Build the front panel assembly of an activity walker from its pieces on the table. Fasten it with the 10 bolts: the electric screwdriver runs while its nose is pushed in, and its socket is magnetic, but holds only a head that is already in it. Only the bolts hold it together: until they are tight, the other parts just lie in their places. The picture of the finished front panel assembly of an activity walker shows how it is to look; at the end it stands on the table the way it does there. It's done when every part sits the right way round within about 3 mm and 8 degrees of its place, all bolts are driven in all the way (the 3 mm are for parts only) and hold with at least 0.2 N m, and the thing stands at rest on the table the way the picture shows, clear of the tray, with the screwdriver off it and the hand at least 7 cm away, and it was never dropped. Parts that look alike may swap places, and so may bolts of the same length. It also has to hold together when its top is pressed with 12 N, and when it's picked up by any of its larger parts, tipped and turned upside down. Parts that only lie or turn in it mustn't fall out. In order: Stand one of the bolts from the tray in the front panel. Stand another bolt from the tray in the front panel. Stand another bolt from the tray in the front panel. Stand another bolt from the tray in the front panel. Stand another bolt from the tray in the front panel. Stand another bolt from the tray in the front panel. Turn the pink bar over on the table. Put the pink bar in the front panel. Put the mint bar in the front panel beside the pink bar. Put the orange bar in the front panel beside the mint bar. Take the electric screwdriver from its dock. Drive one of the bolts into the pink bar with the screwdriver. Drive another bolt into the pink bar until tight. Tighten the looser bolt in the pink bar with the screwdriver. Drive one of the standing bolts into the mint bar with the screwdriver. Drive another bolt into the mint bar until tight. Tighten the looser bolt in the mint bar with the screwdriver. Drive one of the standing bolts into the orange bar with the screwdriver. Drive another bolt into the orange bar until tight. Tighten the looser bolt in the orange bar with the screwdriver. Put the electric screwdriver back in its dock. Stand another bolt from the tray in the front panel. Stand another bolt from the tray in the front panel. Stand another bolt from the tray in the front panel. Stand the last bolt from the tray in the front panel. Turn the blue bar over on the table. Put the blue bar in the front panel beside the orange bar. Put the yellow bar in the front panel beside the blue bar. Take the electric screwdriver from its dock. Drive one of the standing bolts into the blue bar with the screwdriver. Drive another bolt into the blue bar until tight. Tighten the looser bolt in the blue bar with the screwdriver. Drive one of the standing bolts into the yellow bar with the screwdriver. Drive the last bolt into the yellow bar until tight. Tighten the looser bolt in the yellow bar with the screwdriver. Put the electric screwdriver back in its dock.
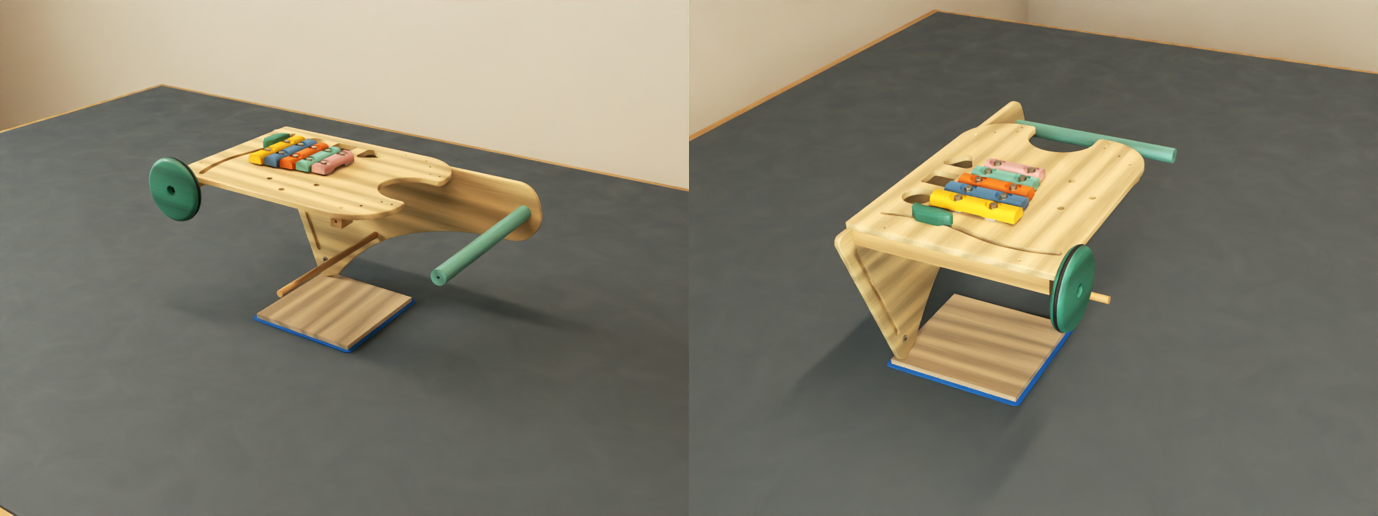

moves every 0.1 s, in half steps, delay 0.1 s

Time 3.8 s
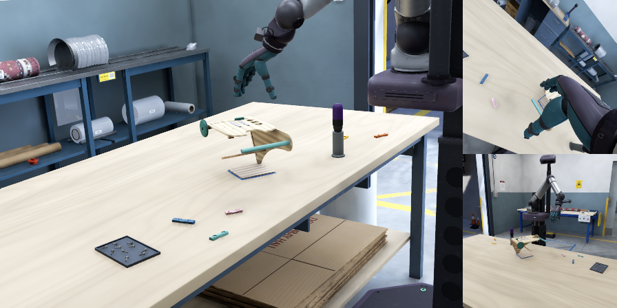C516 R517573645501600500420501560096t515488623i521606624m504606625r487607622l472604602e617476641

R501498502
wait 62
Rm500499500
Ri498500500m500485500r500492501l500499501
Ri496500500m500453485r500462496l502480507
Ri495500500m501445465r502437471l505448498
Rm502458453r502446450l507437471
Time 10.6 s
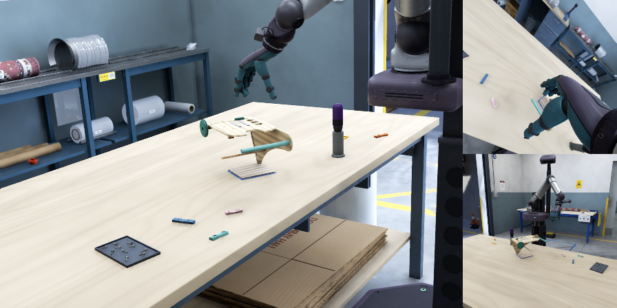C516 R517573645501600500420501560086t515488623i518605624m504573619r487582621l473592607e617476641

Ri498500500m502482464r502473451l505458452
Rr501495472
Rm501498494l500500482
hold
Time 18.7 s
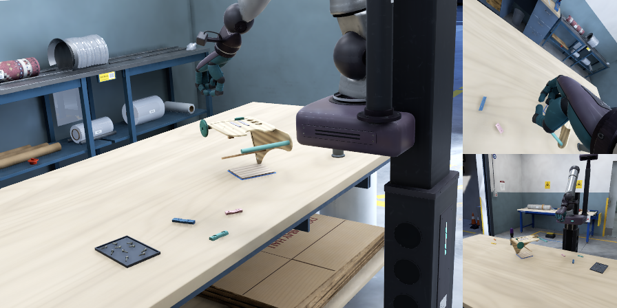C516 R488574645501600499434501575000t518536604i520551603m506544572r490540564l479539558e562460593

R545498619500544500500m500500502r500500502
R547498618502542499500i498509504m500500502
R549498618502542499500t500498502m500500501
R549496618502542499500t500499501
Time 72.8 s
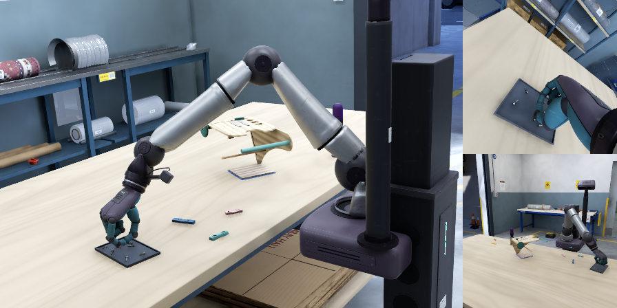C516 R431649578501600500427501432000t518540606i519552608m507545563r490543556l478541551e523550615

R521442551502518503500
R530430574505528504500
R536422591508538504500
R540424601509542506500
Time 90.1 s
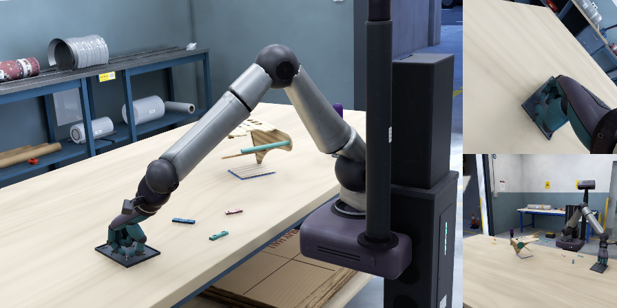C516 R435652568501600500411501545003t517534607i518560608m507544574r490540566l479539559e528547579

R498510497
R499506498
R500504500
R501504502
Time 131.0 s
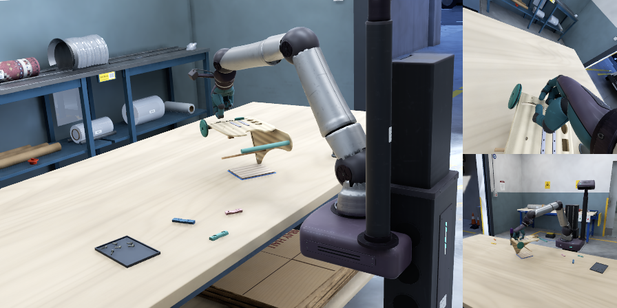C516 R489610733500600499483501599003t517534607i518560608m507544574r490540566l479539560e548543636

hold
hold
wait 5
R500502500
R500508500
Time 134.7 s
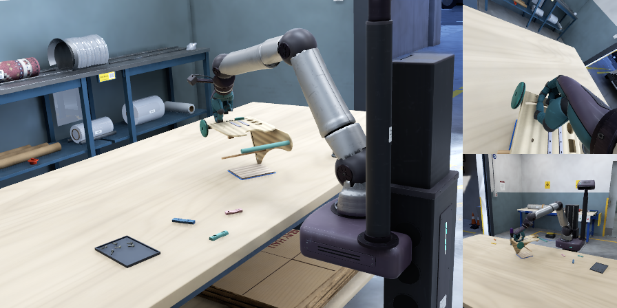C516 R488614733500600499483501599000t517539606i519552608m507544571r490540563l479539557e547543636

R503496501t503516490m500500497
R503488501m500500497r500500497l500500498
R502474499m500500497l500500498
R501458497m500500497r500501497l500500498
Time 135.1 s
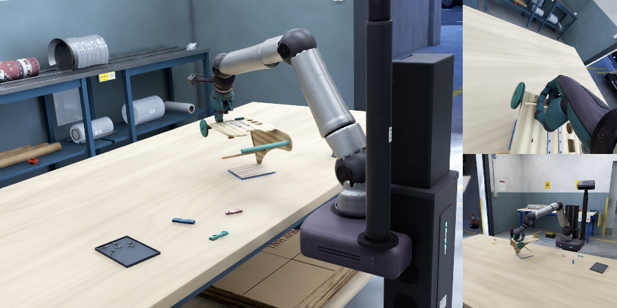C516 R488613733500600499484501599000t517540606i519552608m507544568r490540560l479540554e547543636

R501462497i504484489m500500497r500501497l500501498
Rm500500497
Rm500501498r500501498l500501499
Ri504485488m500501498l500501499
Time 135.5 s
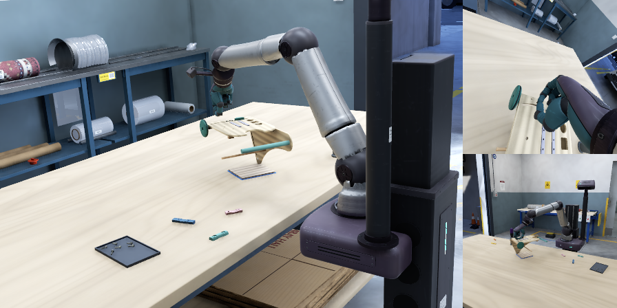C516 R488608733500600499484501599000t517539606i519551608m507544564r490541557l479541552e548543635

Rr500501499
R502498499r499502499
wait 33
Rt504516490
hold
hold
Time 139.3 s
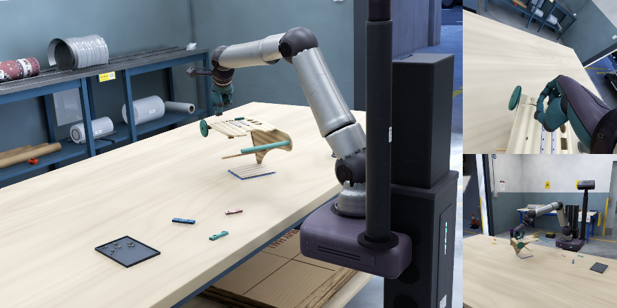C516 R488608733500600499484501599000t517539606i519551608m507545563r489543556l478542551e548542635

R503496501501498497500
R506492501504496488500
R509488503507490474500
R509492503510486460500
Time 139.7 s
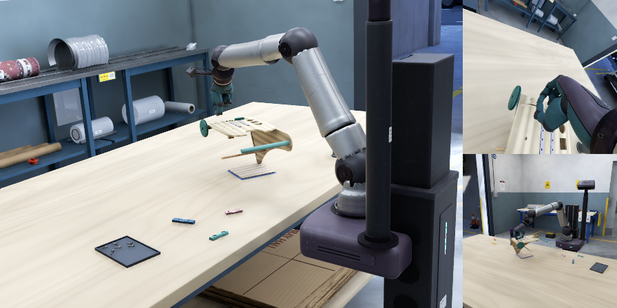C516 R489607733504600500482501598000t517539606i519551608m507545563r489543556l478542551e547543635

R509498503511482452500
R507506503515480447500
R507508503516480448500
R506514501514484460500
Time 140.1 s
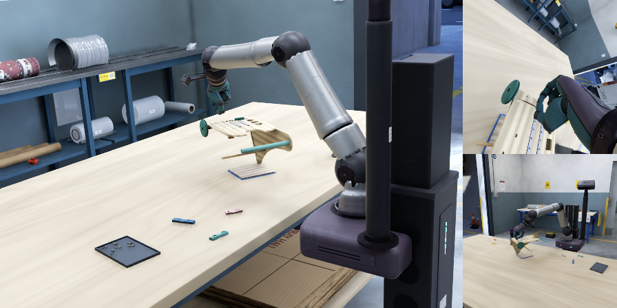C516 R491607734527596507473501596000t517539606i519551608m507545563r489543556l478542551e542545635

R504516499510488472500
R504516499506494484500
R502508499503496491500
R502502499
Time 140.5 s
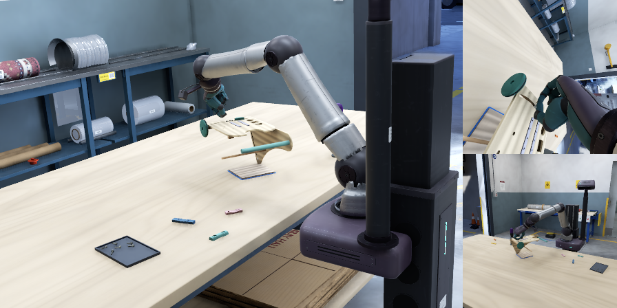C516 R492609735546587516465500594000t518539606i519551608m507545563r489543556l478542551e537547634

hold
hold
hold
hold
Ri504484487
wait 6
R502502499
R502506499
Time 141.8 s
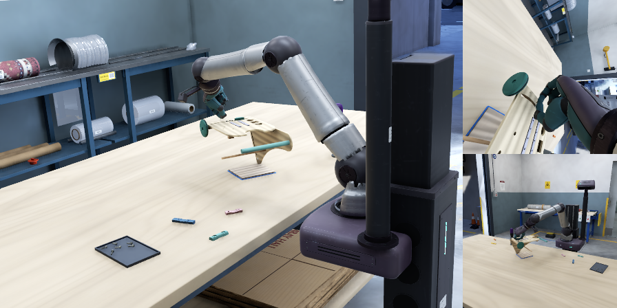C516 R492609735547587517465500594000t518539606i519551608m507545563r489543556l478542551e537547634

R501510502
R501512502
R503512501
R502510499
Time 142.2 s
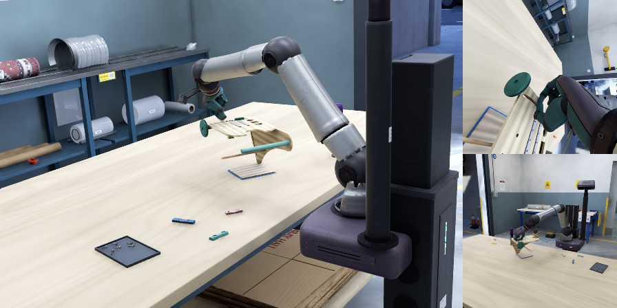C516 R492611735547587517465500594000t518539606i519551608m507545563r489543556l478542551e537547634

hold
hold
hold
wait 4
Rt502510495i502490493
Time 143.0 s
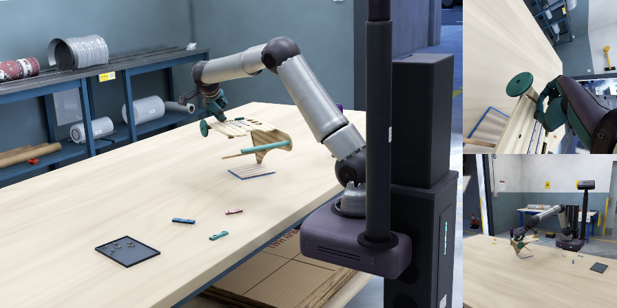C516 R492612735547587517465500594000t518539606i519551608m507545563r489543556l478542551e536548634

Rt500502499i500498499
Rt500498500i500502500
Rt500496500i499504500
hold
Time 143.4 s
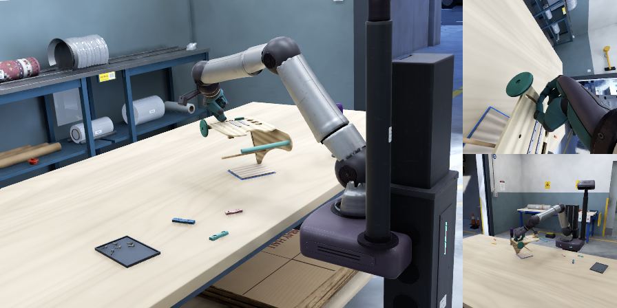C516 R492612735547587517465500594000t518539606i519552608m507545563r489543556l478542551e536548634

Rt500499500i499504500m500499503r500498502l500499502
Rt500501500m500499507r500498504l501497503
Rm499499509r500498507l501498505
Rt500498500i500503500m500498505r500500504l500499503
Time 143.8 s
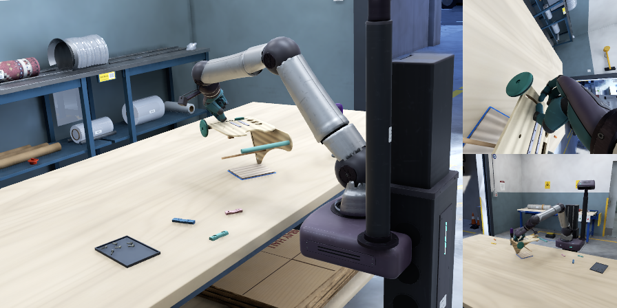C516 R492612735547587517465500594000t518537607i518557608m507544567r490541559l478540553e536548634

Rm500499503r500500502l500500502
Rm500500502r500500502l500500502
hold
R502496499m500501503r500500502
R502490499m500501502r500500502l501500502
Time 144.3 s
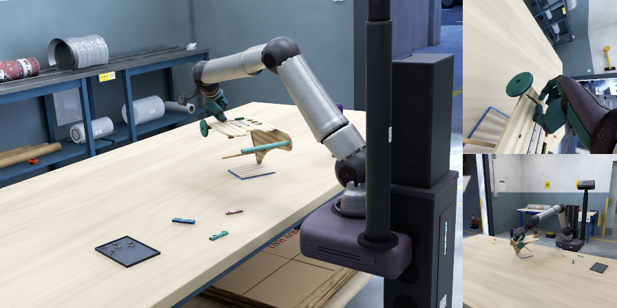C516 R492612735547587517465500594002t518534607i518559608m506543573r490541564l478539557e536548634

R504484499499500506500
R511482502492500517500
R517482503488500529500r500499501l500500501
R519484504485500539500
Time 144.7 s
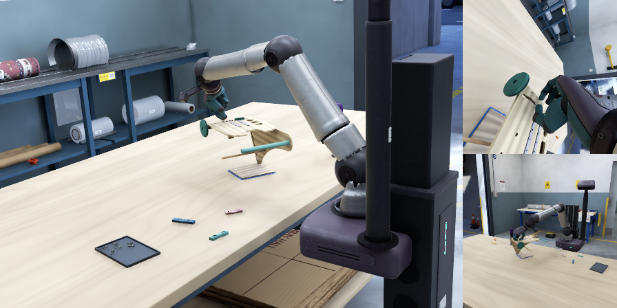C516 R492610735542590515465501594002t518534607i518559608m507544574r490541565l479539559e538547634

R519484504484500542500
R519482504484500542500
R518484502486500540500
R518484502485500539500
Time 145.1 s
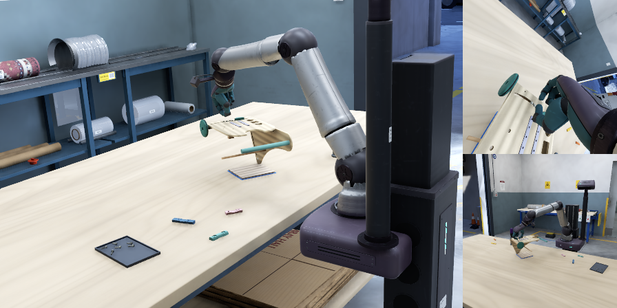C516 R495608735517598505465501594002t518534607i518559608m507544574r490540566l479539560e550542636

R516488502487502535500
R511490502491500523500
R506494501494500513500
hold
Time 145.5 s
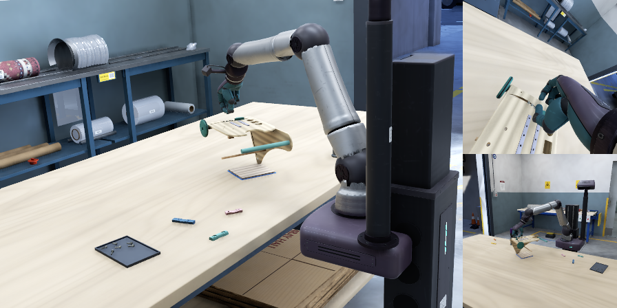C516 R496606736501600500465501594002t518534607i518559608m507544574r490540566l479539560e555541637

hold
hold
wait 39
R496494483501498502500
R487486463501494502500
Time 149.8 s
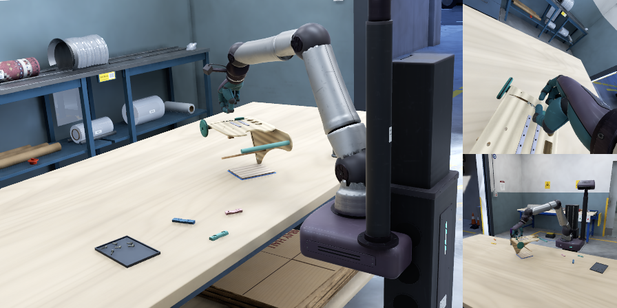C516 R496606736500600499465501594002t518534607i518559608m507544574r490540566l479539560e556541637

R472482432502488499500
R460486407502480499500
R451492386500476500500
R448494378500474500500
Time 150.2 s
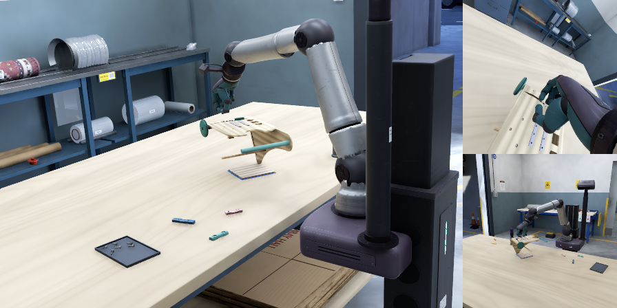C516 R491604724500600500457500590002t518534607i518559608m507544574r490540566l479539560e557537631

R448496374500474500500
R445498373500472500500
R445500373498472501500
R442502373498472501500
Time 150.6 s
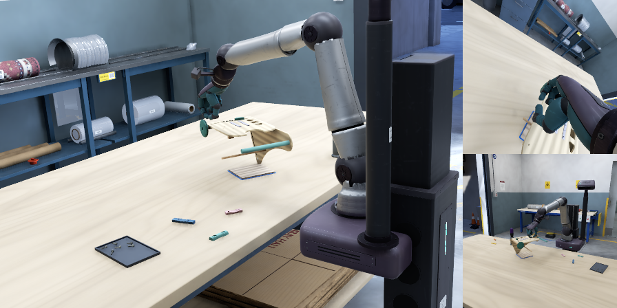C516 R480604700500600500442500581002t518534607i518559608m507544574r490540566l479539560e562533619

R445504376500472500500
R447506377500472500500
R451512379499472498500
R448516378497472499500
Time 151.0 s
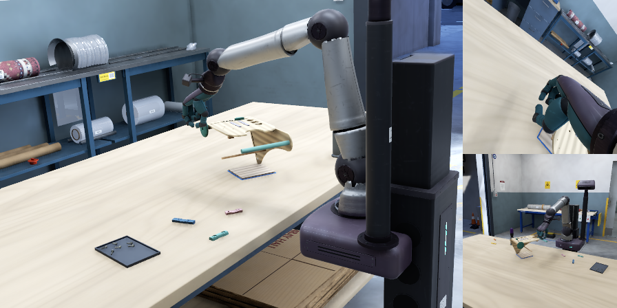C516 R471605681500600500431500572002t518534607i518559608m507544574r490540566l479539560e563531615

R447526379498472501500
R448534381498472501500
R451540382500474500500
R452544381500474500500
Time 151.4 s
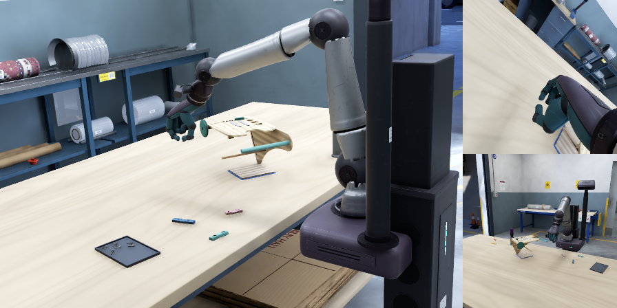C516 R462610660500600499420501559002t518534607i518559608m507544574r490540566l479539560e563531611

R453546382500478500500
R455546384
R455546384e464508493
R455542384
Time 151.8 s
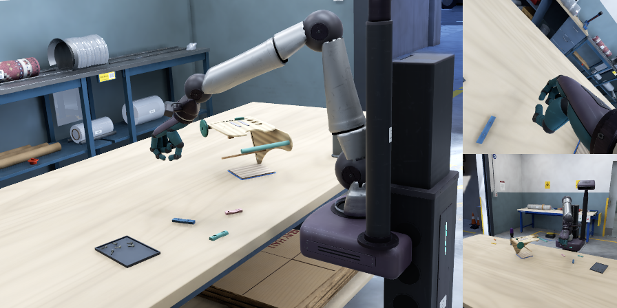C516 R452619637501600500413501550002t518534607i518559608m507544574r490540566l479539560e558532610

R453542385
R450542384
R450544384
R452544383
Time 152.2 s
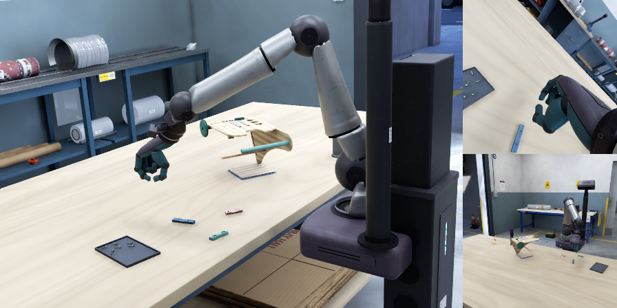C516 R444625620501600500413501550002t518534607i518559608m507544574r490540566l479539560e551533608

R453546385
R451548386
R452550388
R453548389
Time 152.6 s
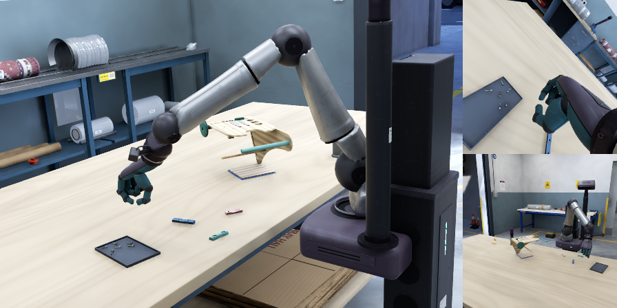C516 R434635598501600500413501550002t518534607i518559608m507544574r490540566l479539560e536539600

R458546396
R463544407
R474544431
R485542459
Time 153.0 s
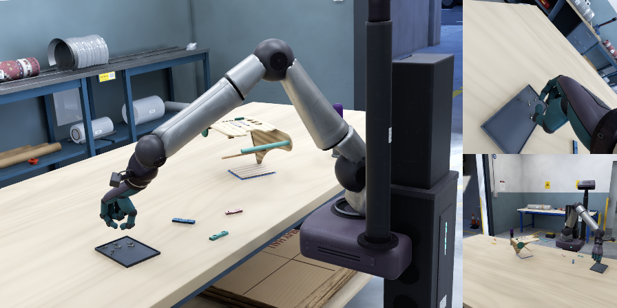C516 R427643581501600500413501550002t518534607i518559608m507544574r490540566l479539560e526546592

R495534482
R498522494
hold
hold
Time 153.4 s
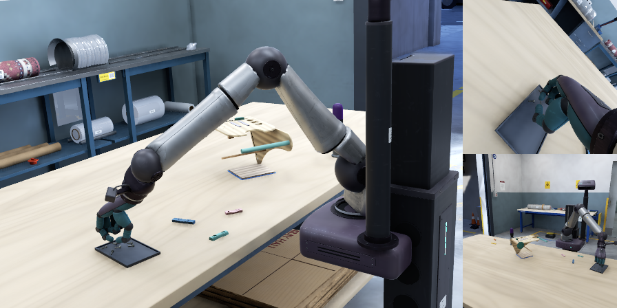C516 R426648579501600500413501550002t518534607i518559608m507544574r490540566l479539560e523548590

hold
R503498501
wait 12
R500500500
R499504498
R498508497500498500500
R498510497
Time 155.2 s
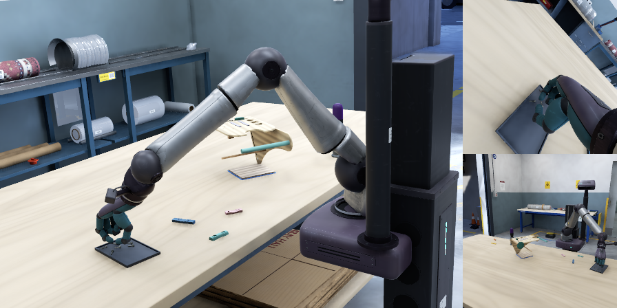C516 R426649579501600500413501550002t518534607i518559608m507544574r490540566l479539560e523549590

R498510497e489508505
R498512497500498500500
R496512498
R495512496
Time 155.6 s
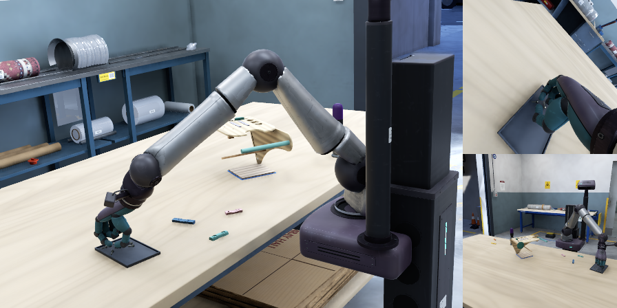C516 R425651578501600500413501549002t518534607i518559608m507544574r490540566l479539560e522550590

R497510495498498501500
R497510495
R498508497
R499508498501498502500
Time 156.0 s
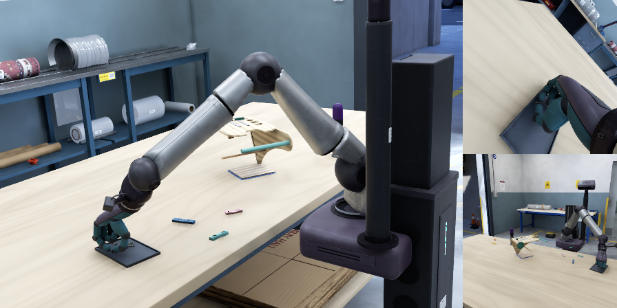C516 R424653577501600499412501548002t518534607i518559608m507544574r490540566l479539560e520552590

R500506500
R503506501
R504504502500500500500
R504506502
